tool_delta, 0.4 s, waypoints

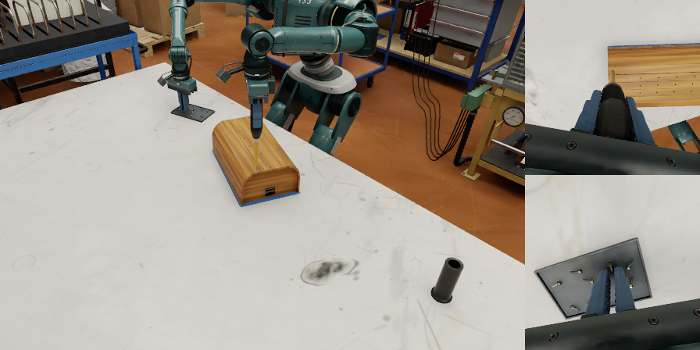R -295 801 1504, 1 100 0, -84 1 55, 8. L -8 551 971, 0 100 0, -10 0 100, 31. Base. Camera 1586, 1 60 80, 100 -1 0

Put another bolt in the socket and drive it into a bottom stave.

R500500500500500500510 L500500502500500500469 B500500500
